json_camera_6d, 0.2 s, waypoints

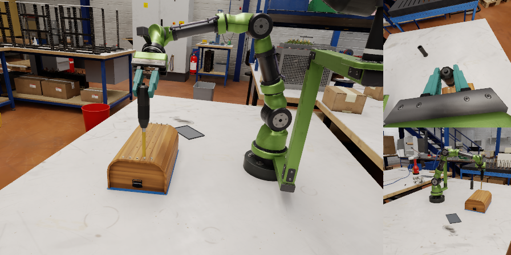R -129 -99 680, -11 86 -50, -99 -9 6, 31. Camera 493, 7 -93 -37
{"arm": {"position": [-0.129, -0.099, 0.680], "rotation": [-0.008, -0.504, -0.863, -0.993, -0.095, 0.064], "gripper": 0.031}}

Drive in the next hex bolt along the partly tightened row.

{"arm": {"position": [-0.127, -0.099, 0.680], "rotation": [-0.007, -0.506, -0.863, -0.994, -0.094, 0.063], "gripper": 0.000}}
